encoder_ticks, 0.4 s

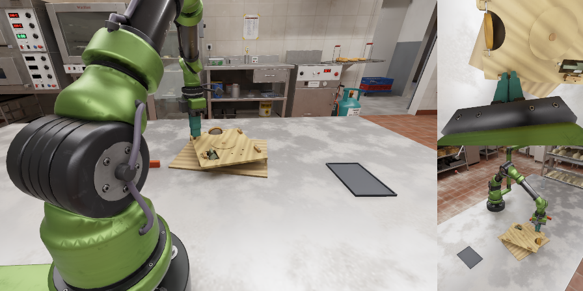R joints 24 41 24 88 -36 64 -129, 479 -61 59, 0 0 -100, -89 -45 0, 6. Camera -174 -122 314, 90 -2 -43, -3 -100 -1
2316,2515,2318,3046,1634,2780,584,6

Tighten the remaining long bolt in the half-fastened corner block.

2264,2494,2236,3058,1706,2762,943,6
